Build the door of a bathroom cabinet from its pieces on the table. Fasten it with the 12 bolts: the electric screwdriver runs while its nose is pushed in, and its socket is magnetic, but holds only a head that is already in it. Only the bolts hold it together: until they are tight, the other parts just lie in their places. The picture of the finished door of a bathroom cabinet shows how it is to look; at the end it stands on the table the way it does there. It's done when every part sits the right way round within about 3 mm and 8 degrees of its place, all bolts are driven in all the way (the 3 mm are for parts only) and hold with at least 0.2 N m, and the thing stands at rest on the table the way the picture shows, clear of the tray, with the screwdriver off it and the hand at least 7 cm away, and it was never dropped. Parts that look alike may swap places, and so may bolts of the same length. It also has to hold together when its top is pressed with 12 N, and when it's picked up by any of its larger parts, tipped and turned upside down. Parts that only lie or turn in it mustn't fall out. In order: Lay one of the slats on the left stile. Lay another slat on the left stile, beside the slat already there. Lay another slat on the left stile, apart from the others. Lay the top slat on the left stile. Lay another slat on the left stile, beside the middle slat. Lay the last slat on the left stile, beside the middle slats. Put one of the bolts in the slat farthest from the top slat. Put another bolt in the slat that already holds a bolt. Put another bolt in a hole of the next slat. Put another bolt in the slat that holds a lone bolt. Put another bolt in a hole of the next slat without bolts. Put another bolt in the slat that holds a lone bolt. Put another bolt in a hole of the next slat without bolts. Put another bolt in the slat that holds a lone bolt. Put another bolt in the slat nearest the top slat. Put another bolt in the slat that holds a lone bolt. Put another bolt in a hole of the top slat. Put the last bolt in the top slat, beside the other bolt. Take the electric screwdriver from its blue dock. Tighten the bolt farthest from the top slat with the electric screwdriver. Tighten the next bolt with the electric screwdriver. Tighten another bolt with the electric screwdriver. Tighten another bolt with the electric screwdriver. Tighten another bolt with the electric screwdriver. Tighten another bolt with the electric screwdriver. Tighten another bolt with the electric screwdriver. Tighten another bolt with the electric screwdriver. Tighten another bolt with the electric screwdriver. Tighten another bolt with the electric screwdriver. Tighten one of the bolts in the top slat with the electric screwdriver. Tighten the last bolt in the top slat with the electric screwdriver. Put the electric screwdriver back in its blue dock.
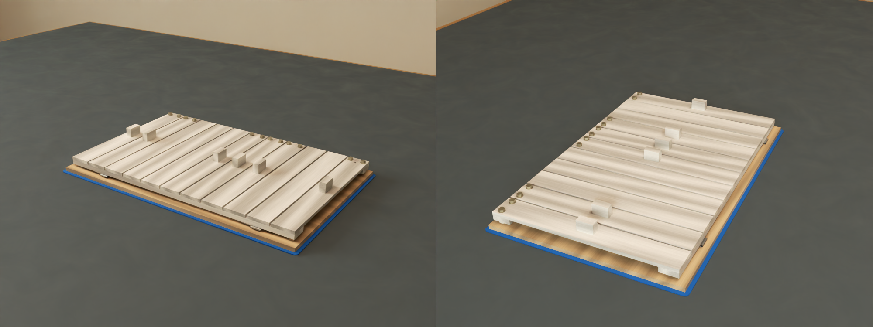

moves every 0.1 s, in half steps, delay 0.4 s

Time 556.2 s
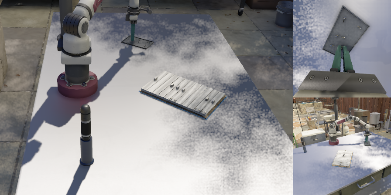C534 R496723727499600500499500400006

hold
hold
R500500500500500500514
R500500500500500500505
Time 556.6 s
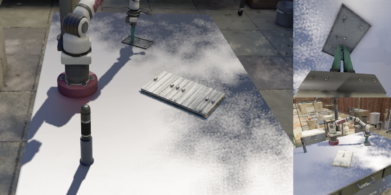C534 R495725727499600500498500400006

hold
hold
hold
hold
hold
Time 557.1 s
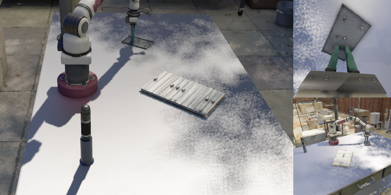C534 R495725727499600500498500400011

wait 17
R500498500
R500486500498500501500
R500474500498500504500
R503464500499500511500
R507458499499500521500
R507460499502498530500
R506474498504498533500
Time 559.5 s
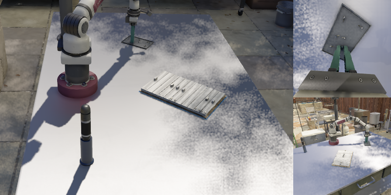C534 R495723727498600500498500400011

R503504500503498526500
R501532502501498517500
R501540502501500510500
R500532500498500504500
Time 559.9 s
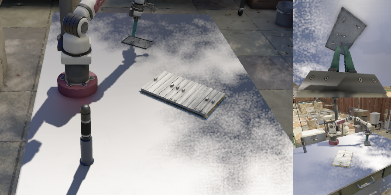C534 R497715727482598500499500400011

R500516500498500501500
hold
hold
hold
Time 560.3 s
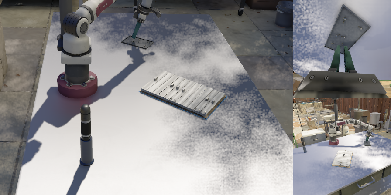C534 R497721727470595501499501400011

hold
hold
hold
hold
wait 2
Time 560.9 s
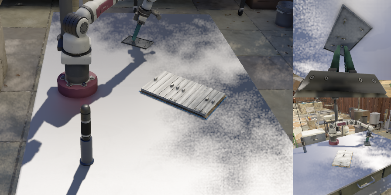C534 R497722727470595500499500400011

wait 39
R502504499
R502508499
R500512500
R501512502
R501508502
R501506502
R500506500
hold
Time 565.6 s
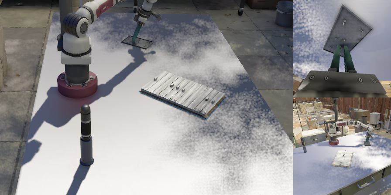C534 R497724726470595500499500400011

hold
hold
hold
hold
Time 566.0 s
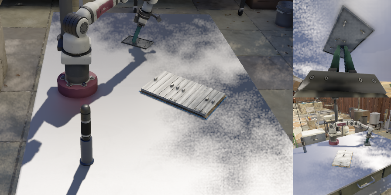C534 R497725727470595500499500400011

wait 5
R500502500500502500500
hold
R500502500500500500500
hold
R499500498
R497498500
hold
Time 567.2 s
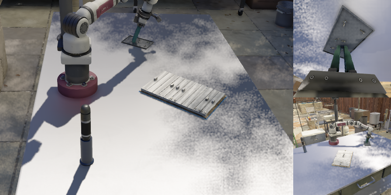C534 R497725727470595501499500400011

R498500501
R500502500
R499504498
hold
hold
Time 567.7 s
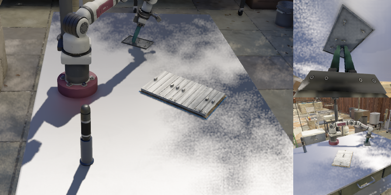C534 R497725727470595501499500400011

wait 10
R500502500500500500489
hold
hold
hold
hold
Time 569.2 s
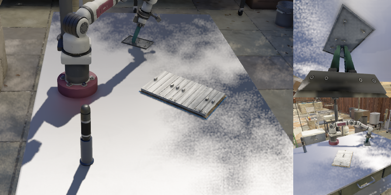C534 R497725727470595501499500400011

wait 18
R500490500
R502476499
R504456489497504497500
R508446475495508494500
R516456453485512492500
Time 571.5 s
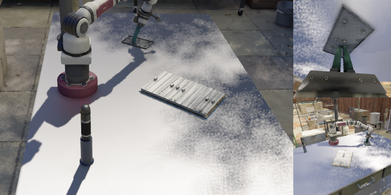C534 R497724727470595501499501400006

R522476432477518491500
R524490423473522489500
R526496421471522487500
R527498420470522486500
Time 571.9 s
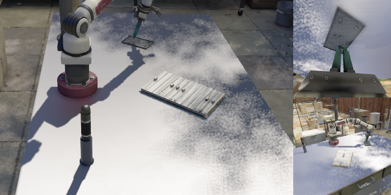C534 R499715721474597499493497400006

R527500417472520485500
R526498416472520485500
R525496417472522482500
R526496416472522482500
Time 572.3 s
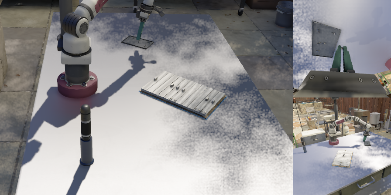C534 R504713705481597484476480405006

R528496414472520482500
R526496413473520481500
R526494413475520479500
R526494413475520479500
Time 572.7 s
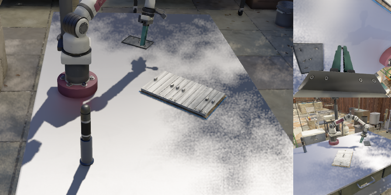C534 R511713685490594466456466417006

R528494412474518478500
R528494409474518478500
R528492409474518478500
R528492409475520476500
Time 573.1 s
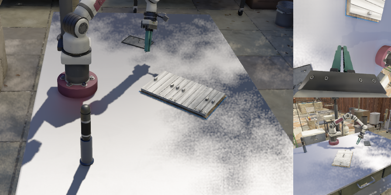C534 R516712669497589454442461429006

R527492407477518475500
R526492406477518475500
R526492403477518475500
R526492400478518474500
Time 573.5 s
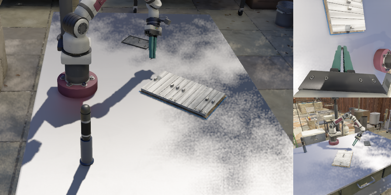C534 R523710648504578437424461447006

R526492397478516474500
R526492397480516473500
R525492399481516471500
R525492399483518473500
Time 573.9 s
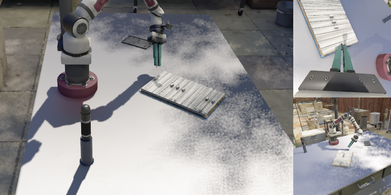C534 R528709629508568427413468461006

R525494401484518472500
R524502404486516470500
R521512412488514473500
R514526439492510481500
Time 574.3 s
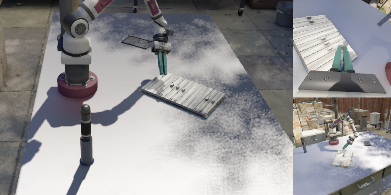C534 R535707605510555417404484478006

R507542468497504490500
R505542488499500496500
R502534496
R500520500
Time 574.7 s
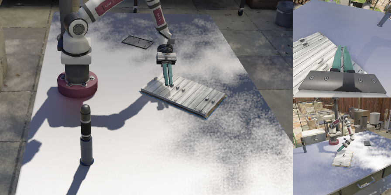C534 R538710590510548413401498487006

R500506500502500499500
hold
R500500500
hold
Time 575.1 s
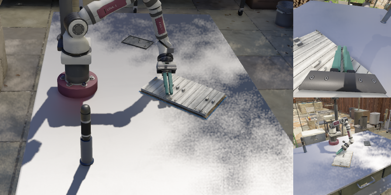C534 R539717588511547413401500487006

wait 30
R500502500
R501504502
R501506502
R500506500
R499506498
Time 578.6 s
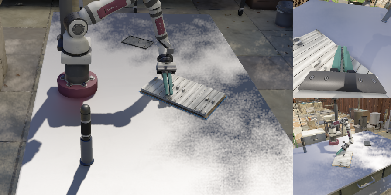C534 R539717588511548413401500488006

R500506500
R500504500
R500502500
R500502500
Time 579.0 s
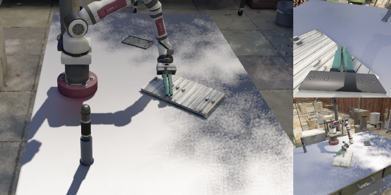C534 R539718588511548413401500488006

hold
hold
hold
hold
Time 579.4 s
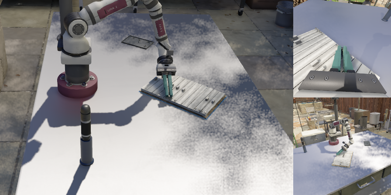C534 R539719588511548413401500488006

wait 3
R500502500
R500504500
R500504500
hold
hold
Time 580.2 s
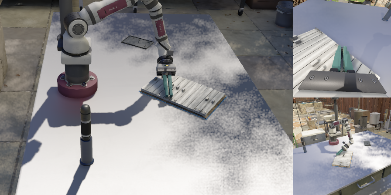C534 R539719588511548413401500488006

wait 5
R500500500500500500514
R500500500500500500505
hold
hold
hold
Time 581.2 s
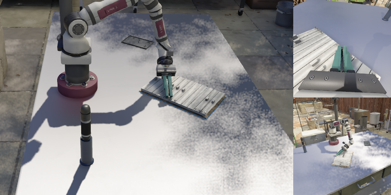C534 R539720588511548413401500488006

hold
hold
hold
hold
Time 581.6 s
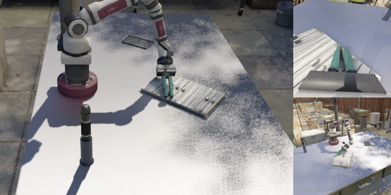C534 R539720588511548413401500488011

hold
hold
hold
hold
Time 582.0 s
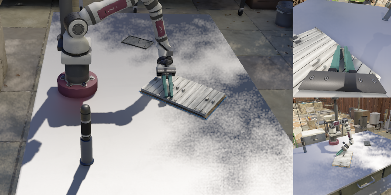C534 R539720588511548413401500488011

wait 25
R501496502
R499484506
R499468514
R495450528503500500500
R489448546509500498500
R482470572519498497500
R479494593527498495500
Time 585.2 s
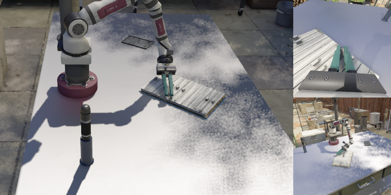C534 R539716590511548413401500487011

R476504603532500494500
R475506607535502495500
R473508608536502496500
R473508608539502496500
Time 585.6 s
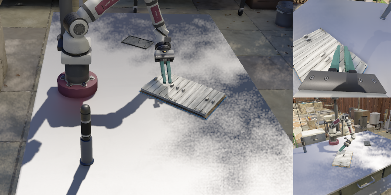C534 R535709604514558420401504486011

R474508610539504496500
R474506610539504496500
R476504611540504498500
R474504610540506498500
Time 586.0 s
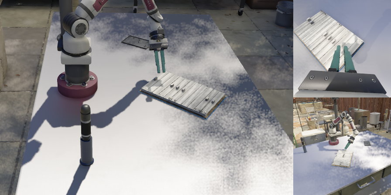C534 R529711630517578439401512489011

R474502613538508499500
R473502611540508501500
R474504613540508501500
R473504614538508502500
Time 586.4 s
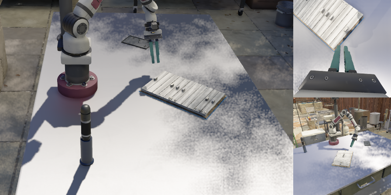C534 R523712654517591461402517496011

R471502612538510502500
R471500612538510502500
R471500612537510503500
R471500612537510503500
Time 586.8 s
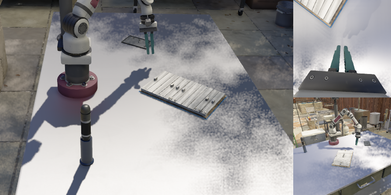C534 R518712674515597482402517505011

R473500611535512505500
R472500610535512505500
R473500611534512506500
R475510599529510507500
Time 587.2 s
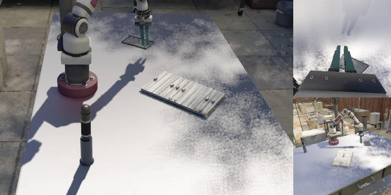C534 R512712698514599506402513516011

R482530569521508506500
R489544540509504505500
R494542518
R498532504501502502500
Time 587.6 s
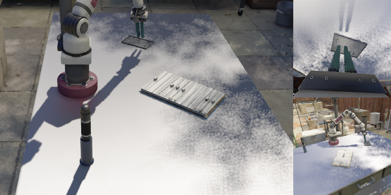C534 R505714722511596527404503527011

R500516500
hold
hold
hold
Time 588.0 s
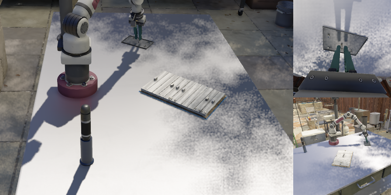C534 R504722725510595528404501529011

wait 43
R500500500498496501500
R500500500498492501500
R502502499500486500500
R503502500500478500500
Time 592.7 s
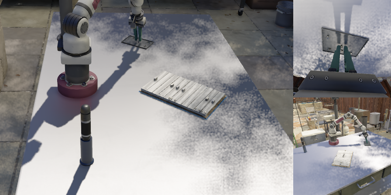C534 R504722725510595529404501529011

R503502500498476501500
R504502499500476500500
R502504499501480502500
R500504500501486502500
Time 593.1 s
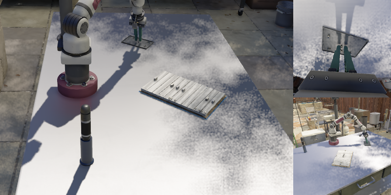C534 R505722725506596529402500519011

R500506500
R502508499
R502510499
R500510500
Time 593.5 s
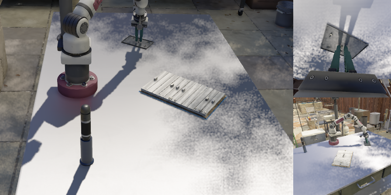C534 R505723725501595530400499504011

R500506500
hold
hold
hold
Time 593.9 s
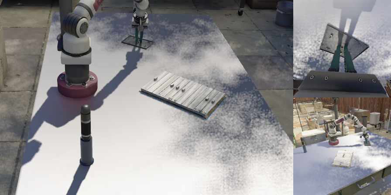C534 R505725725501595530400499504011

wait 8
R500502500500500500489
hold
hold
hold
hold
hold
hold
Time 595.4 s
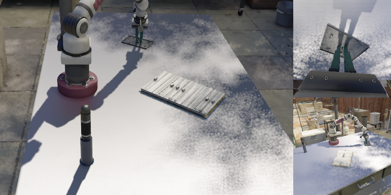C534 R505725725501595530400500504006

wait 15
R498490501
R500474500502500499500
R504454486502498496500
R507442468499498496500
R514456439487496497500
R520480408476494496500
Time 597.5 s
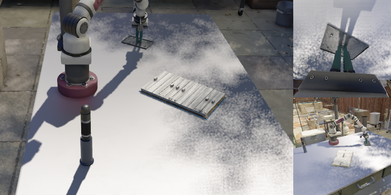C534 R505721725502595531400501504006

R524494391469494497500
R524498389466494497500
R524500389466494497500
R526500387465494495500
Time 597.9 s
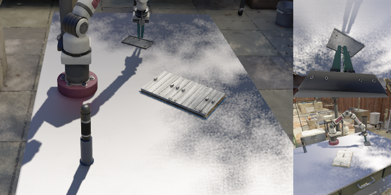C534 R508713713503597524400503501006

R526498387463496497500
R526496387463496497500
R526496387462496495500
R526494387462496495500
